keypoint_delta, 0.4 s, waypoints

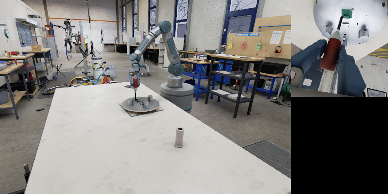R -60 351 1306, 13 77 -63, 98 0 20, 37. Base. Camera 530, 0 33 94, 100 -1 0

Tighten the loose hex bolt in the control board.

R502499500508500501490500497 B500500500
